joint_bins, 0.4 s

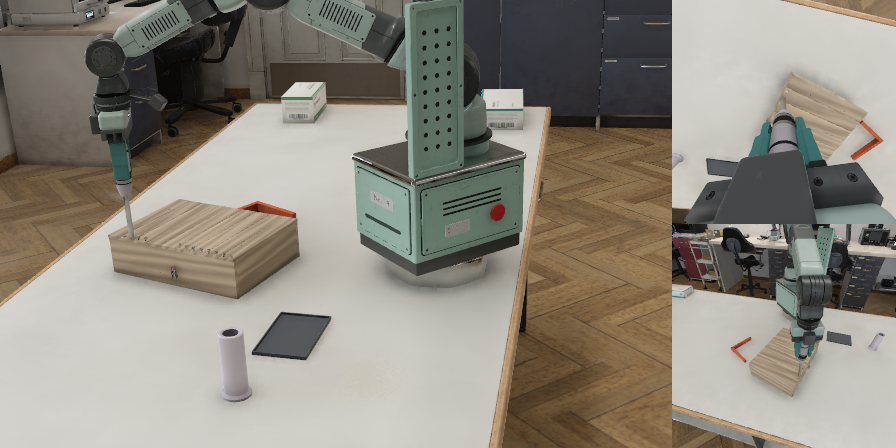R joints -51 56 16 62 -14 64 1, 329 505 227, 0 0 -100, 91 -42 0, 32. Camera -1368 1002 772, 81 -46 -37, -51 -86 -5

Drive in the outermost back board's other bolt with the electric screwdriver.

128 129 128 127 128 128 128 0
